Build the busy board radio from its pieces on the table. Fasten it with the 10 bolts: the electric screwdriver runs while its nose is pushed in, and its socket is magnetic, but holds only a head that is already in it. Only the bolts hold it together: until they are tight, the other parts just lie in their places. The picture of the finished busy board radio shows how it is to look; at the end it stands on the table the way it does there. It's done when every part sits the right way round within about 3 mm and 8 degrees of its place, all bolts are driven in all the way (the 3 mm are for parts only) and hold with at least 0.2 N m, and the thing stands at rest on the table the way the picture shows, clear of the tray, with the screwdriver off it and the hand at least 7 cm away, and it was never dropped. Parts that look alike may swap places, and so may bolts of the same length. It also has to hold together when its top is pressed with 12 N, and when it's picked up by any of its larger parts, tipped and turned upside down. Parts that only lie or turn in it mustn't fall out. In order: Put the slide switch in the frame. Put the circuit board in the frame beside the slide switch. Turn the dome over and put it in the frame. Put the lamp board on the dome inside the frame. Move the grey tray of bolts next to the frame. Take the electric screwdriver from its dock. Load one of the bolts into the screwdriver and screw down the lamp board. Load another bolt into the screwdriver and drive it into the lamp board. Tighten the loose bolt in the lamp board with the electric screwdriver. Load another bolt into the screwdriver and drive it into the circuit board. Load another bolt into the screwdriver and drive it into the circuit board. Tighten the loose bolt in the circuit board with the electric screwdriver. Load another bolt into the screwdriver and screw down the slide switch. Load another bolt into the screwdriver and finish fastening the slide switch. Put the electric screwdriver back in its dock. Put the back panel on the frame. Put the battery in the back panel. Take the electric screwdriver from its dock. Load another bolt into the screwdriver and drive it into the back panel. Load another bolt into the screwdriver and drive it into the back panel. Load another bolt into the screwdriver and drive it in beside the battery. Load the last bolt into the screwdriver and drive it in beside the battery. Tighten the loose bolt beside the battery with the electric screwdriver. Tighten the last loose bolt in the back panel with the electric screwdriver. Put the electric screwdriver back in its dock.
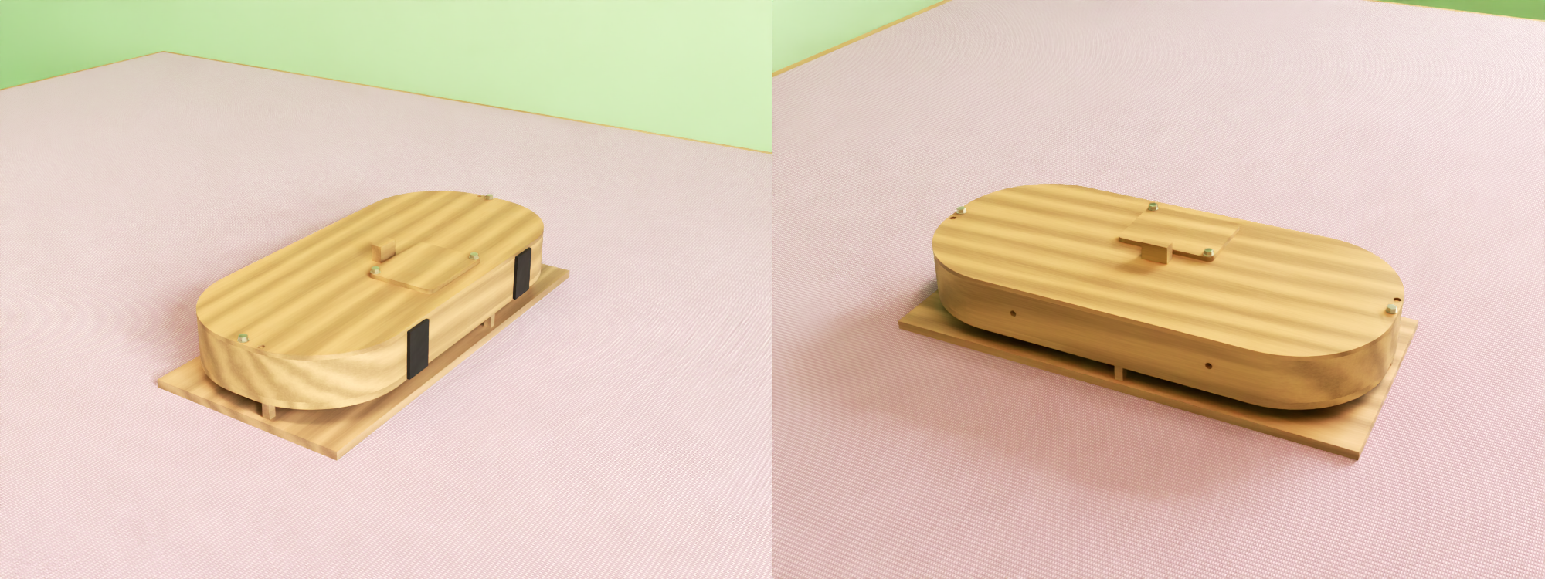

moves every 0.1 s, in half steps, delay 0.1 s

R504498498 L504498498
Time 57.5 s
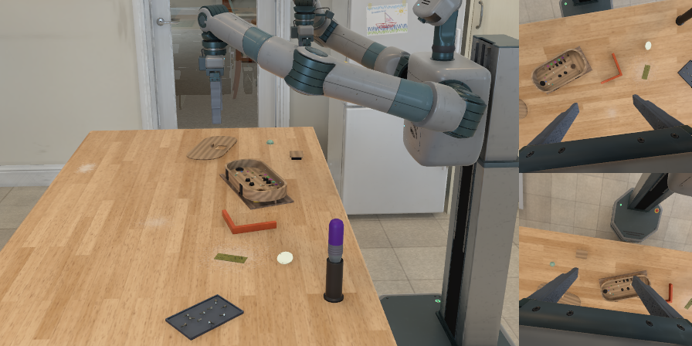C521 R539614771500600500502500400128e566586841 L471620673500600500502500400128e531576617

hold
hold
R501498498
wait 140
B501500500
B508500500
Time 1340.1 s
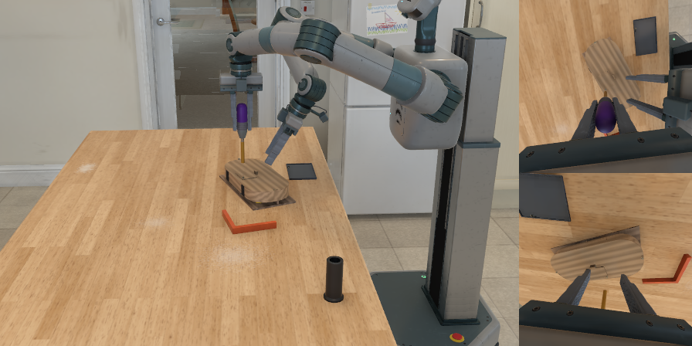C521 R508668721451587505498505400070e528572790 L487644718500600501600500502034e539564651

R545532615523436465500
R543540623523430465486e502518642
R543542626521426464500
R543542626517424466486 L503496502
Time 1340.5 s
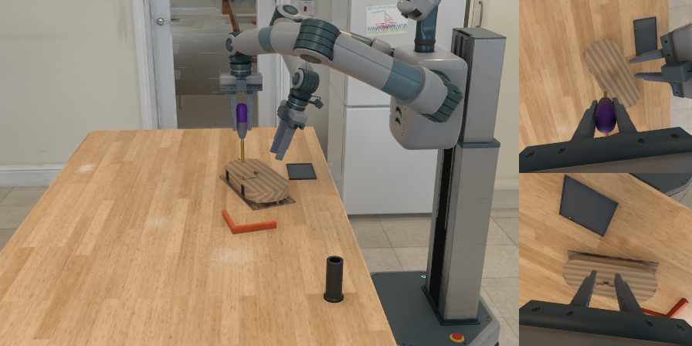C521 R515673739467594502536514408042e527572811 L487644718500600501600500502034e539564651

R544544629514424464500
R543544626510424467486e530540641
R540546620506428469500
R536548603504436472497
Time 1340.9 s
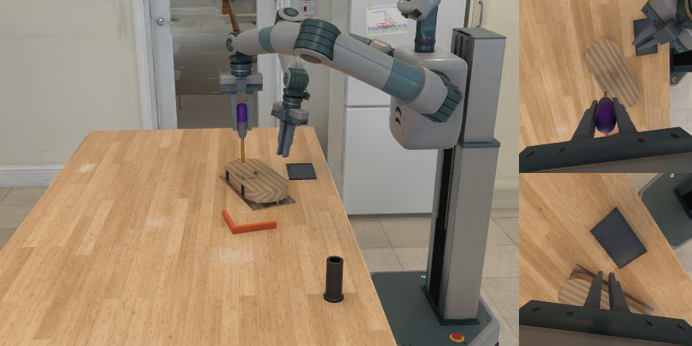C521 R522681760486599498573510433014e531578835 L487644719500600501600500502034e539564651

R530552581503450479500
R519554555503466486500
R513554530502480492500
R506546513
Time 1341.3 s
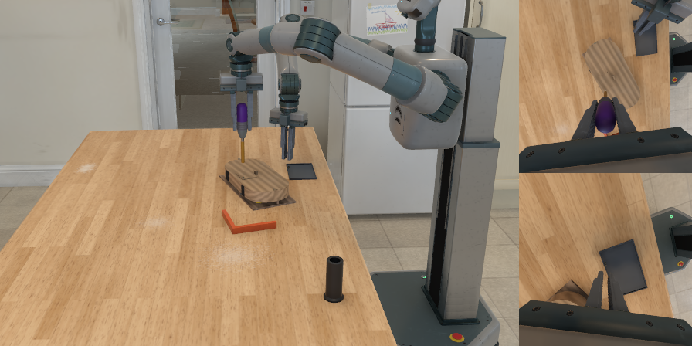C521 R526689773498600497589501455011e535585850 L487644719500600501600500502034e539564651

R504536505e491522495
R502524501
R503512499
hold
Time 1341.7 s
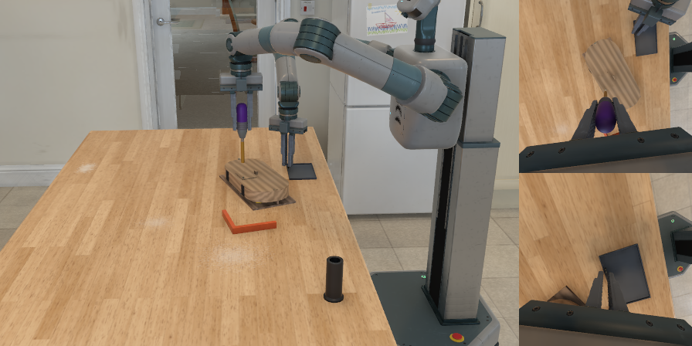C521 R526695774499600498591500458011e534589851 L487644719500600501600500502034e539563651

hold
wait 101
R503498499500502500500
R502496501500506500500
R502494501500518500505
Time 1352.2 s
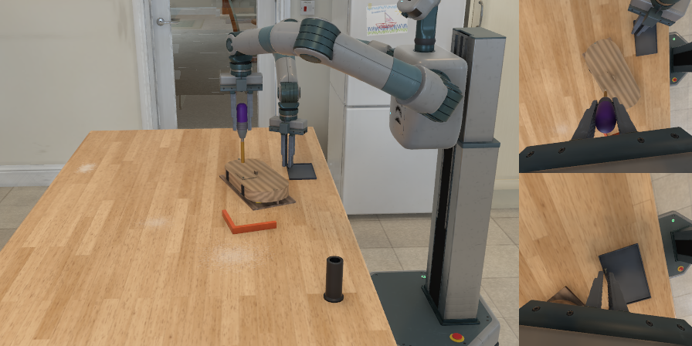C521 R526696774499600498590500457011e534590851 L487644719500600501600500502034e539563651

R503492502500536500500
R502494504501554498497
R502496504501572498500e501502503
R501498505499586497500
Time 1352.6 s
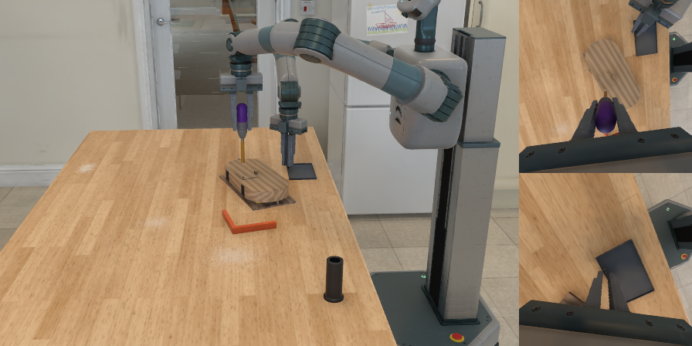C521 R526695774499600498579500439013e534590851 L487644719500600501600500502034e539563651

R501498505498594499500
R501498505498598499500e501504505
R504498505501598498500
R504498505501600498500
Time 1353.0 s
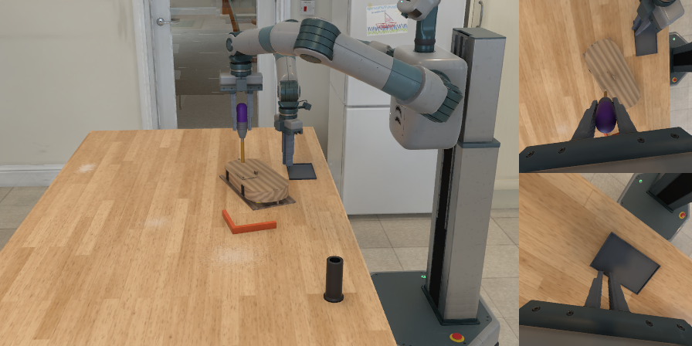C521 R526695775499600498538498407013e535590852 L487644719500600501600500502034e539564651

R504500505501600498500
R504500505501600498500e502506504
R504500505501598498500
R504500505500598500500
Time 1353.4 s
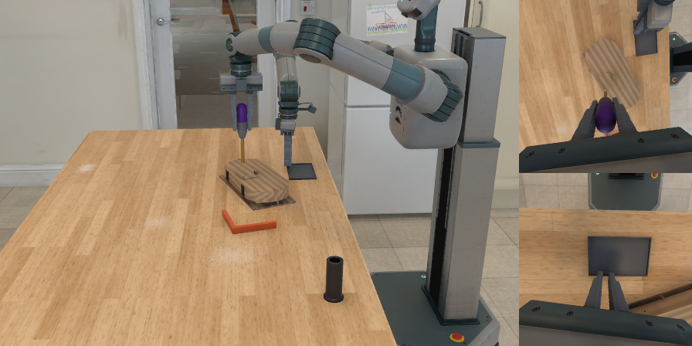C521 R527695776500600499482499402013e535591853 L487644719500600501600500502034e539563651

R502498504500598500500e500506504
R502500504500600500500
R502500504500600500500e499504502
R502502504500600500500
